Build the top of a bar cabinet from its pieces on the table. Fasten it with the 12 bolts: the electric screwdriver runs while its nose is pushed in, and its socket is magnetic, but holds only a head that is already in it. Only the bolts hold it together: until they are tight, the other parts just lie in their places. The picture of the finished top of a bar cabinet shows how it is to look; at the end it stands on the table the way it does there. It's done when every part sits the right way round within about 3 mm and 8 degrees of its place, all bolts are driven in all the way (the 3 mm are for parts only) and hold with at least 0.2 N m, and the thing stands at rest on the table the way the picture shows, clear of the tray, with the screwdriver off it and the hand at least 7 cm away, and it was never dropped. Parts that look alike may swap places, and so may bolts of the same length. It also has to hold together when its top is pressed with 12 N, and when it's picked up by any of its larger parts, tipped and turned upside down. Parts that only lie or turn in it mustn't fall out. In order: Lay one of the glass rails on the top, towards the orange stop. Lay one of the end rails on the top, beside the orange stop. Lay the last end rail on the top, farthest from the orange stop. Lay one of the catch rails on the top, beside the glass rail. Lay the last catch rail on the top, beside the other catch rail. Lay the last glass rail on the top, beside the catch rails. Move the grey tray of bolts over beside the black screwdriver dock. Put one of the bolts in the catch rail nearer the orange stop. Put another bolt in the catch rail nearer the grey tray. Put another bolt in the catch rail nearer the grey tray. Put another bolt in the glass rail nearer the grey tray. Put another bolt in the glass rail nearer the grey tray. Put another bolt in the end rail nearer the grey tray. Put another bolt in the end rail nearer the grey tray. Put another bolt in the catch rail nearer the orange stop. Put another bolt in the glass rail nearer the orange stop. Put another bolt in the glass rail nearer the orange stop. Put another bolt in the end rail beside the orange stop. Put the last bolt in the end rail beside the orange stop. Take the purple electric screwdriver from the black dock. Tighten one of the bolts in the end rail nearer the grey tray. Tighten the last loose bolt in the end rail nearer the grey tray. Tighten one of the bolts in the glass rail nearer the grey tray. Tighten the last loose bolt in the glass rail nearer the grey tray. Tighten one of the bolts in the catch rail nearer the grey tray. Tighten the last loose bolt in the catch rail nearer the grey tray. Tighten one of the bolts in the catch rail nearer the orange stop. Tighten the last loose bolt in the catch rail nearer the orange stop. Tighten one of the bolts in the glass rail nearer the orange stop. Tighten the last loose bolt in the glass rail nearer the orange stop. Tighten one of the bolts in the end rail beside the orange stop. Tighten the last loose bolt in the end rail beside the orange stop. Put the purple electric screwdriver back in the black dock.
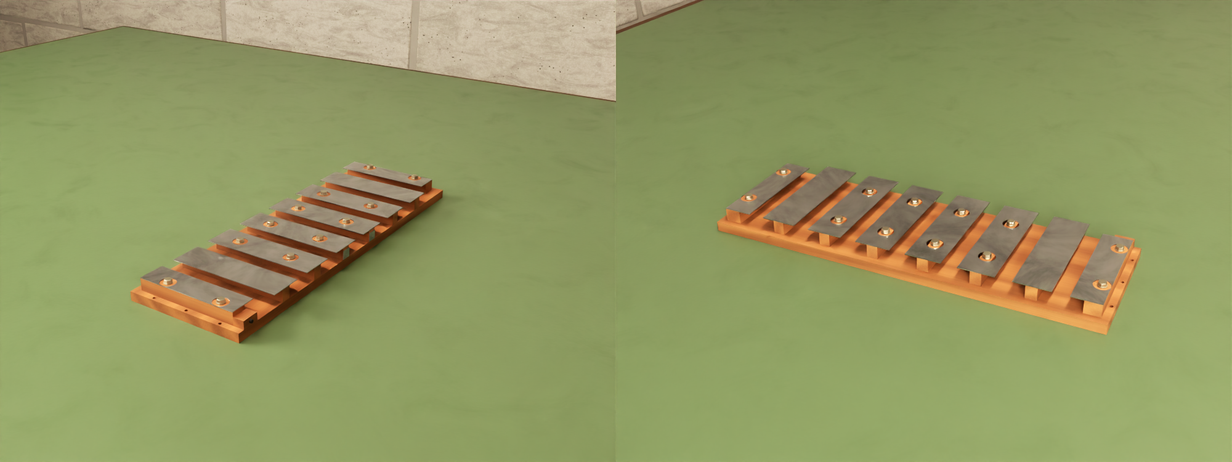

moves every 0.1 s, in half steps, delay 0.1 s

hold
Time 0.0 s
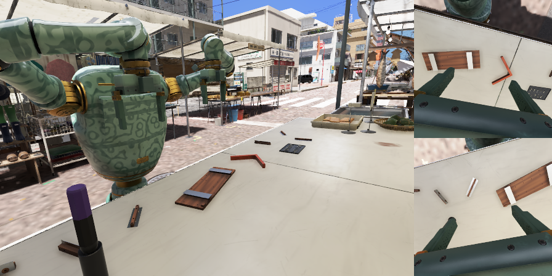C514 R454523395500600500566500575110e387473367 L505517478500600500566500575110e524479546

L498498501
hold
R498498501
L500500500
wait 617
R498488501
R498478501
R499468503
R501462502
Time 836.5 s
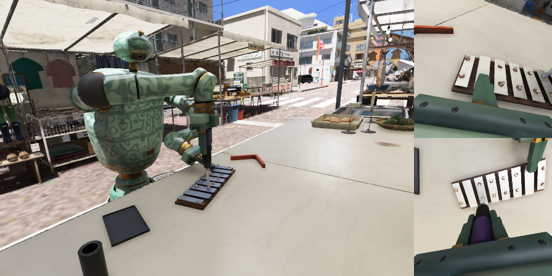C514 R494552418500600499544501590029e427498393 L500583460580547462457499410000e495549542

R502510499
hold
hold
hold
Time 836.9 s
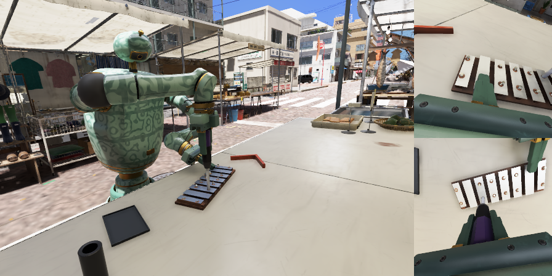C514 R494552418500600499544501590029e427498393 L500583460580547462457499410000e495549542

R502510499
hold
hold
hold
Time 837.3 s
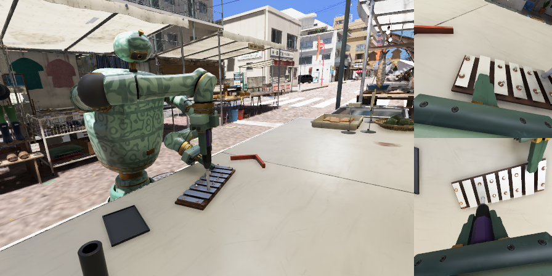C514 R494552418500600499544501590029e427498393 L500583460580547462457499410000e495549542

R502510499
hold
hold
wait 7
Re498484501
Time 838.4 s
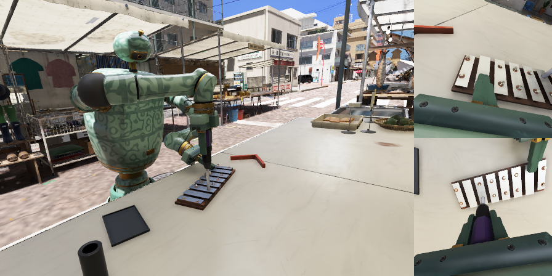C514 R494552418500600499544501590029e427498393 L500583460580547462457499410000e495549542

hold
R502508499
R502506499500498500500
R502502499500494500500
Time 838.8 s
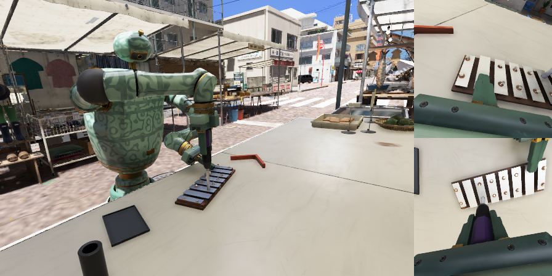C514 R494552418500600499544501590029e427496394 L500583460580547462457499410000e495549542

R502498499
R502490499503496501500
R500484500
R491476506
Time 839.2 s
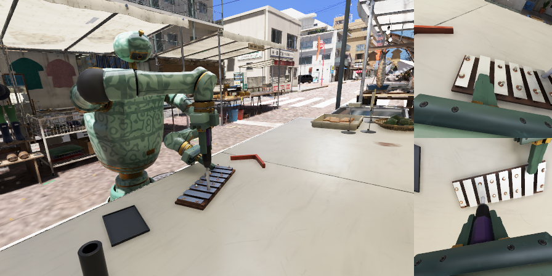C514 R494551418500600499541501591029e427495394 L500583460580547462457499410000e495549542

R480480510500502500500
R469492514500504500500
R465500514500506500500
R470502512
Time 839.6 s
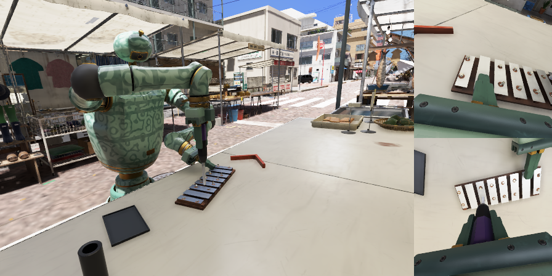C514 R489548421500600500542500591029e422492391 L500583460580547462457499410000e495549542

R481502507501502502500
hold
hold
hold
